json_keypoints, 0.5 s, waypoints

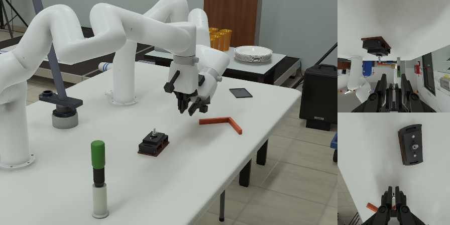R 473 74 159, 0 1 -100, -100 9 0, 6. L 477 112 129, -8 -88 -47, 100 -9 0, 30. Camera 1199 -1410 786, -43 82 -37, 88 47 2
{"right": {"points": [473.8, 73.2, 279.1, 486.4, 72.7, 159.0, 460.5, 75.0, 159.1]}, "left": {"points": [486.1, 216.8, 185.9, 501.4, 109.3, 129.0, 451.6, 113.8, 129.2]}}

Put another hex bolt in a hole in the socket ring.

{"right": {"points": [439.9, 16.0, 269.2, 448.3, 14.8, 149.1, 428.3, 16.0, 149.3]}, "left": {"points": [489.5, 288.5, 211.7, 493.2, 186.8, 146.4, 463.3, 188.5, 148.9]}}
